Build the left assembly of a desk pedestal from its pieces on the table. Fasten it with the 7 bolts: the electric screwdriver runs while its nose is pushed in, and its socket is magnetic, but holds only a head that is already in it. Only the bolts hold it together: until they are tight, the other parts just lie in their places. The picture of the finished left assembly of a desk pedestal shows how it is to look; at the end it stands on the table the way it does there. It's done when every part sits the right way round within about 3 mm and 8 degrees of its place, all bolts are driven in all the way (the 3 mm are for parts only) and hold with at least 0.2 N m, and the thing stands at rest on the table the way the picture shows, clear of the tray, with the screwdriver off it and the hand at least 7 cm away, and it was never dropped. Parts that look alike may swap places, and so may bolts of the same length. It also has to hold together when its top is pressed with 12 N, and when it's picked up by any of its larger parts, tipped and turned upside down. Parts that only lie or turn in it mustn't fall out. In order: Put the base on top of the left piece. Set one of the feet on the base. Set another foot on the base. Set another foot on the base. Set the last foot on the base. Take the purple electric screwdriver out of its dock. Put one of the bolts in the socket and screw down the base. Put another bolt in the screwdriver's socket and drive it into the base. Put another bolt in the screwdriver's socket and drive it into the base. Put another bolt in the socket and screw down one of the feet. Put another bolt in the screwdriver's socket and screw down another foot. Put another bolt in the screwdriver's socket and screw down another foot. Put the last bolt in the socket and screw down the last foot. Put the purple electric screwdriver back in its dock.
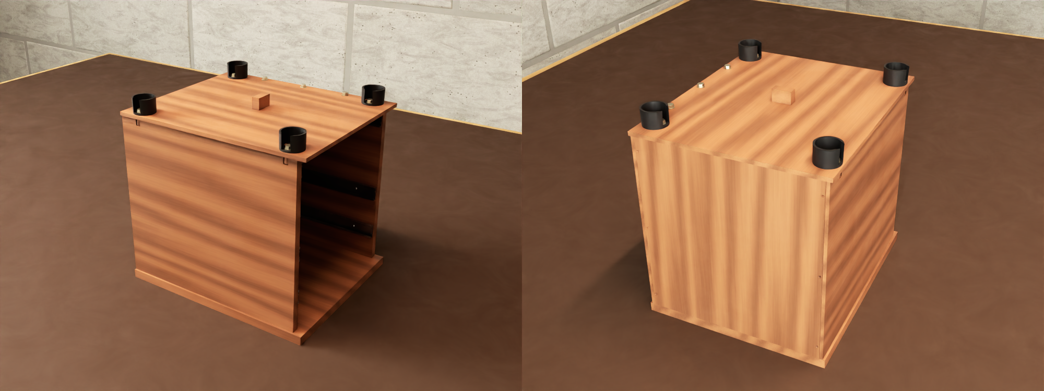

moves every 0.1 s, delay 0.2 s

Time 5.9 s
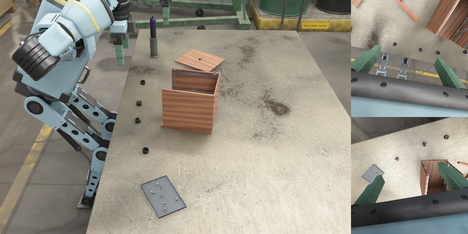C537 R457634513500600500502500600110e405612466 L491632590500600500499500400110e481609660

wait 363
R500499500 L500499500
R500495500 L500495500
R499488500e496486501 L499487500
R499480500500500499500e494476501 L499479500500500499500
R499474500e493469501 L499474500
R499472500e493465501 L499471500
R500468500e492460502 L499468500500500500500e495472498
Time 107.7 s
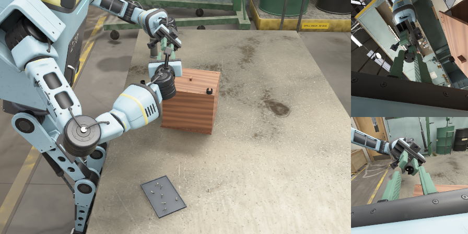C537 R492648543502500600600491498036e435655434 L491648548499501400571571500021e444653663

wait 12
R499500504
R499500509
R500500512
R500500511
R500501507
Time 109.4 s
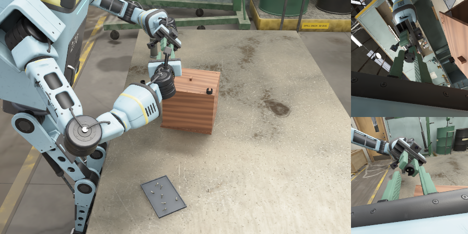C537 R491648545502500600600491498036e436656435 L491648548499501400571571500021e444654663

hold
hold
R500500500500500500464
hold
hold
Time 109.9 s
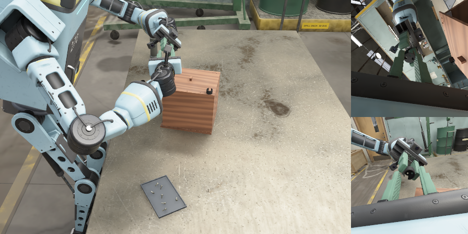C537 R491648548502500600600491498036e438656437 L491648548499501400571571500021e444654663

hold
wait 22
L500500500500500500515
hold
hold
hold
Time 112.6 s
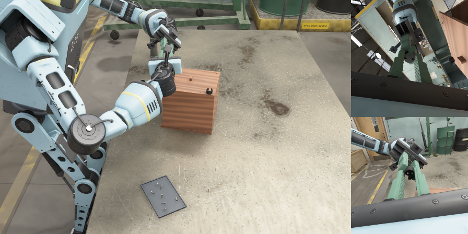C537 R491648548502500600600491498021e438656437 L491648548499501400571571500022e444654663

hold
R500500497499500502500 L500500506
R501501494498500504500 L500501514
R502504500494501511500 L497508524505500500500
R503507508489502519500 L493517532511500500500
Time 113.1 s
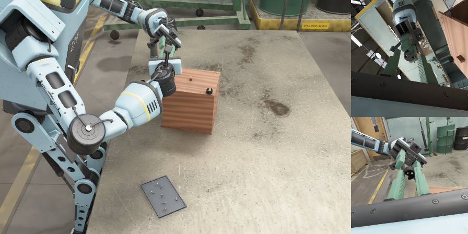C537 R492648547502501600600493498021e438656436 L491648550499501400571571500036e444653664

R504507510486503523500 L490523535519501499500
R503507508485504525500 L489527535527501499500
R502506506485506526500 L488529536531500499500
R502506505484508526500 L486531539533500500500
R502506505484509526500e523455504 L486531541532500500500
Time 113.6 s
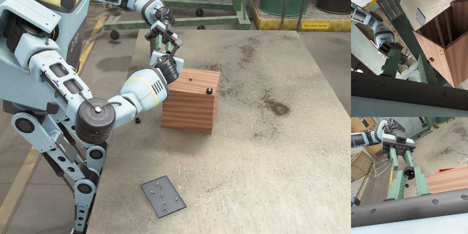C537 R493651551502524597595530490021e446642434 L487659568499534406571566523036e439641677

R502506506484510525500 L487530542532500499500
R503506506484512524500 L487530543533500499500
R503506506484514523500 L487529544533500500500
R503506506485515523500 L487529545532500500500
R503506506484517522500 L486529547532500500500
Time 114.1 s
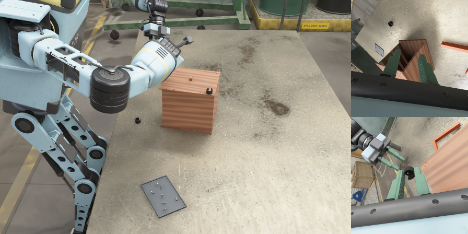C537 R494655554502553585567562460021e458619437 L479676591500582443571540557036e435625685

R502506506484518521500 L486528546530501500500
R503505506484519519500e513463529 L487525542527501500500e502499499
R502505506484520518500 L489519531519500500500
R502505505484521517500 L493512519512500500500
R502507504484522516500 L496507509
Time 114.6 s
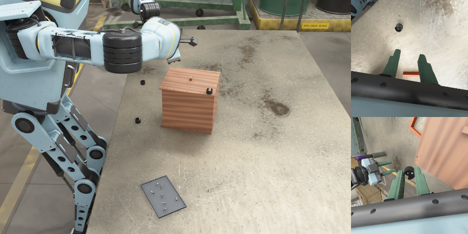C537 R496658557502576565522563425021e467599450 L472690615500600493571505570036e435623685

R503505504485523514500 L499502502502501500500
R502504504485523512500
R502504504484524511500
R502504503484525510500
R501505503484526508500e499481540
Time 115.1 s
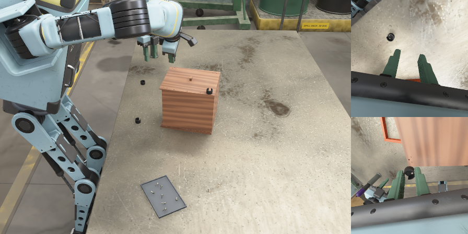C537 R497661559501592539472537412021e471585468 L470692619500600501572499570036e435623685

R502506504484526506500
R503506505484525505500
R502509505486523503500
R502511505488520502500
R501512503492513501500
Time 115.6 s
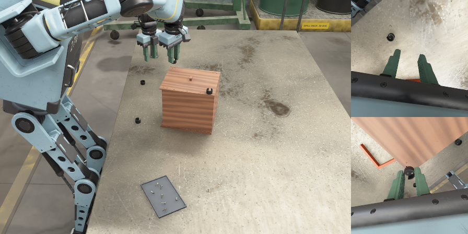C537 R498664561500600509429506430021e470577490 L470692619500600501572499570036e435623685

R501513502
R500509500
hold
R500500500
hold
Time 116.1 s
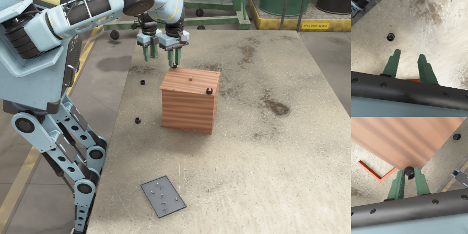C537 R498670563500600499419499442021e470579501 L470692618500600501572499570036e435624685

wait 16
R501501500500499500500
R501502500500498500500
R501502500500498500500
R501502500
hold
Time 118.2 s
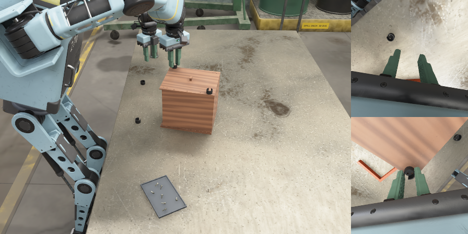C537 R499671563500600500420499440021e470580501 L470692619500600501572499570036e435623685

R499501501
R499501500
R499502499
hold
R501502499
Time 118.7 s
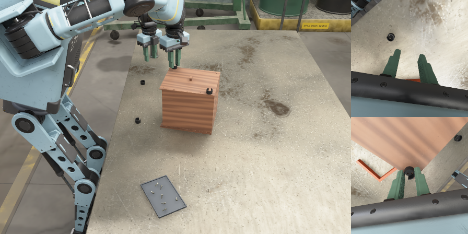C537 R498671563500600500420500440021e471580501 L470692619500600501572499570036e435623685

hold
R501501500
hold
R500501500
hold
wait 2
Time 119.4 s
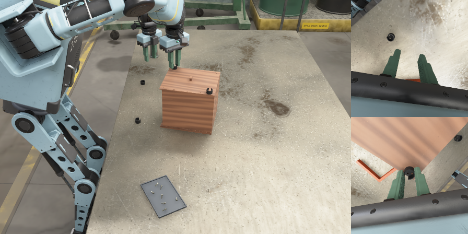C537 R498672563500600500420500440021e471581501 L470692618500600501572499570036e435623685

hold
hold
hold
Re504508494
hold
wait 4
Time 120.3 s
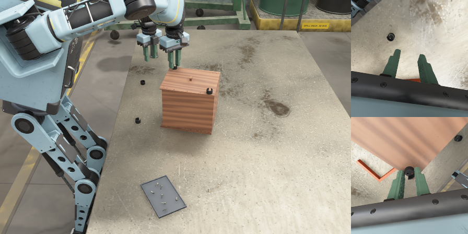C537 R498672563500600500420500440021e472582499 L470692619500600501572499570036e435624685

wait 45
R500501500500500500517
L500494501
R500500500 L500488502
R500494500 L501486514
R500487500 L503489530e477484513
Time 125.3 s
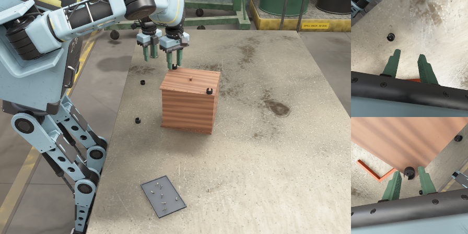C537 R499672563500600500420500440038e472583499 L470691619500600501572500570036e435624686

R500476500 L502500540
R500467501 L502511541
R500471500 L501515532
R500479500 L502509521
R501489500 L501505511
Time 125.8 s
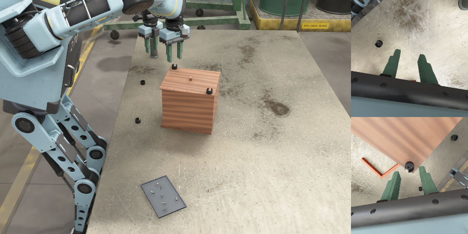C537 R499664563500600500420500440038e470577498 L471688632500600500572500570036e423618692

hold
hold
hold
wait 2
B500496500
B500490500
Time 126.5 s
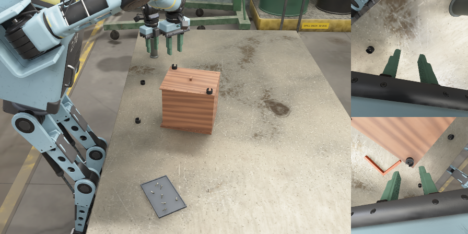C537 R499656563500600500420500440038e469574497 L471692640500600501572500570036e420617693

B500483500
B499477500
B499473500
B499470500
B499467500
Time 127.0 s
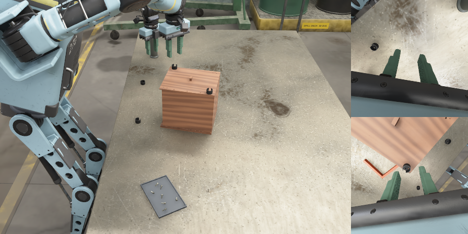C537 R499656556500600499420500440038e469574490 L471692633500600500572500570036e420617686

R500500499 B499466500
L500500499 B500466500
B500468500
B499472500
B499476500
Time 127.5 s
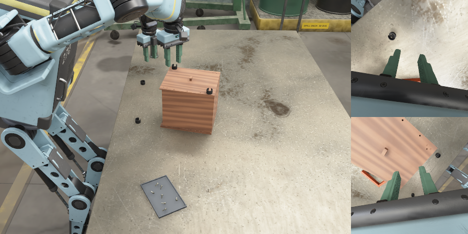C537 R497656538500600500420500440038e468574472 L470692615500600501572499570036e419617668

B499481500
B500487500
B500494500
hold
hold
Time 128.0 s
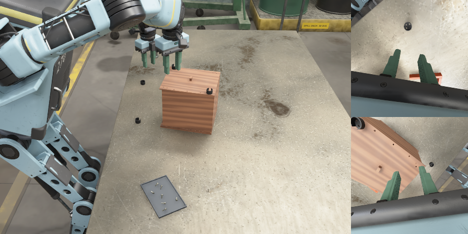C537 R497656525500600500420500440038e467574460 L470692603500600501572499570036e418617656

hold
hold
R500500499
hold
hold
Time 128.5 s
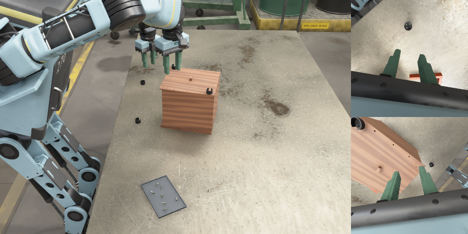C537 R497656526500600500420500440038e467574460 L470692603500600501572499570036e418617656

hold
hold
hold
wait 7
L500498500
L500492500
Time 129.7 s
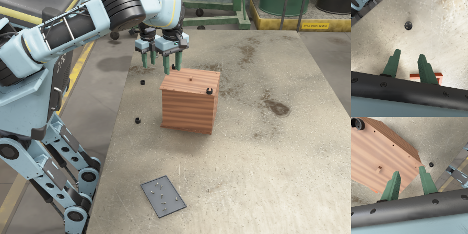C537 R497656525500600500420500440038e467574460 L470692603500600501572499570036e418617656

L499487501500497500500
L493487504500486500500
L487492507500475500505
L486504508500470500500
L488515507500468500503
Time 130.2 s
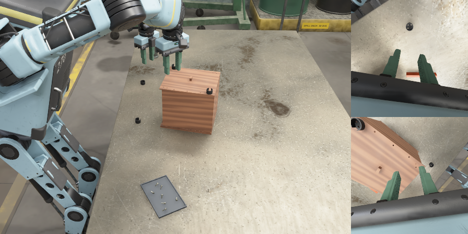C537 R497656525500600500420500440038e467574460 L468687604500600501561499579036e416615657

L491520505500467500500
L493521503500467500500
L494521503500467500500
L495523503500468500500
L495526503500469500500
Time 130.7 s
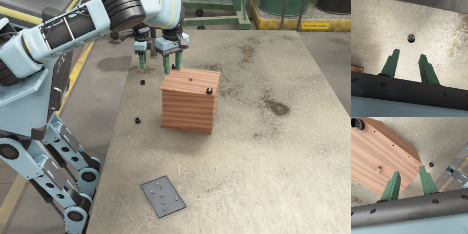C537 R497656525500600500420500440038e467574460 L462696607500600501504499600040e411615658

L495526502500473500500
L497522501500484500500
L499516500500494500500
L500509500
hold
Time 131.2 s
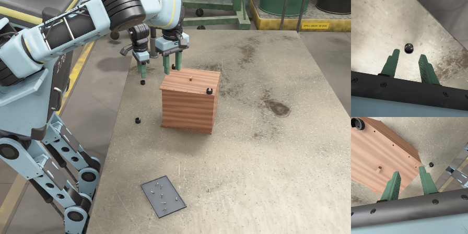C537 R497656525500600500420500440038e467574460 L460709608500600501460499592040e412619657

hold
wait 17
L500503500
L501507500
L501513500
L501517500e508505497
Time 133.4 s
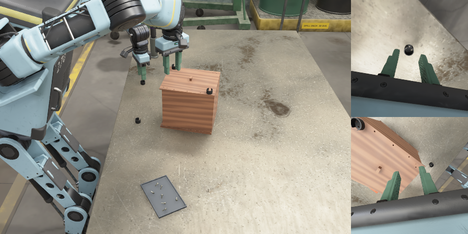C537 R497656525500600500420500440038e467574460 L460710608500600501460499591040e413620657

L501515500
L501510500
L500506499
L500502500
hold
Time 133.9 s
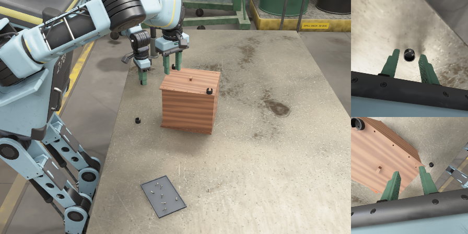C537 R497656525500600500420500440038e467574460 L460718608500600501459499591040e416623656

L500500501500500500460
hold
L500500500
hold
hold
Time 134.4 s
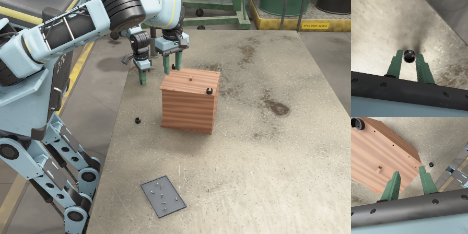C537 R497656525500600500420500440038e467574460 L460718608500600501460499591022e416623655

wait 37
R499498500 L500497500
R498492500 L500491500
R493492501500495500500 L502483499500501500500
R484501503500485500500 L508472496500504500500
R478510503500477500500 L515465492500510500500
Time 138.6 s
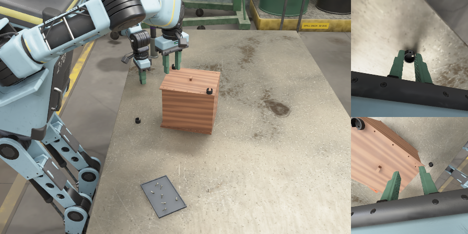C537 R497655525500600500420500440038e467573459 L460716608500600501459499591021e415623656

R478514502500472500500 L523466488500519500500
R478516502500469500500 L530470485500525501500
R477518503500468500500 L536470483500528501500
R477519504500468501504 L537470481500529500500
R476520503500468501500 L537471481500529500500e532497486
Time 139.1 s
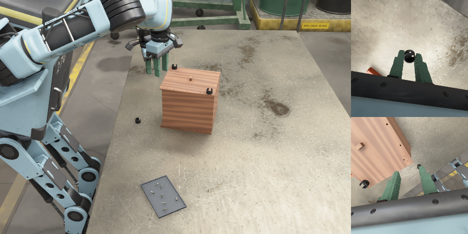C537 R486659527500600500454500411038e468575458 L470700603500600501485499599021e420620655

R477520503500469500500 L537472481500529500500
R479520503500469500497 L538471481500529499500
R481520503500469500500 L538472481500530499500
R483520503500468500500 L538471481500531500500
R484522503500468500500 L537472481500531500500
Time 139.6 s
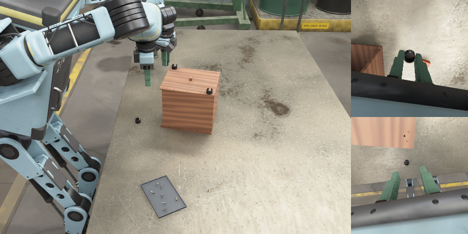C537 R473670528500600499513499401039e470581460 L491683593500600501540499592021e438619646

R485527504500469501500e503516510 L536475480500531500500
R485531504500469501500 L536477477500531499500
R489533504501469500500 L536481474500530499500e530489468
R493533504501468500500 L535484471500529500500
R495533504500468500500 L534489467500528500500
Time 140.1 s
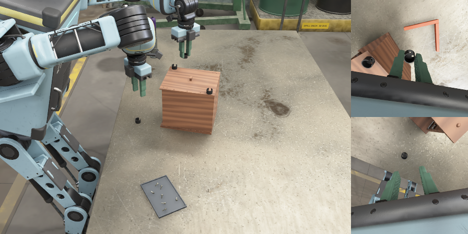C537 R464684530500600499567500426039e471590465 L512669582500600500584500554021e455616633

R496534503500470500500 L534495464500528499500
R497533503501474500500e501528506 L533499463500528499500
R498530503501480500500e501534500 L529504465500527499500
R499524501500490499500e500533495 L524509470500522499500
R500515500e500523495 L518512478500515499500
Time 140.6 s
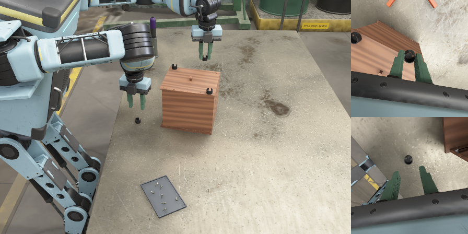C537 R461703533499600500597501475039e472604470 L531664563500600500600500502021e470612610

R500507500500500500500 L509516489500507499500
L502514498
L500505501
L499502501500500500500
L500501500
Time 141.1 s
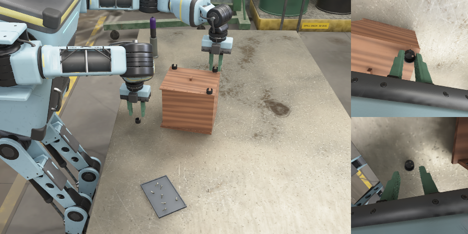C537 R461710533500600500599500484039e472615468 L539670554501600500598499479021e475615596

hold
hold
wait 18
L500501500
L500502499
L500503499
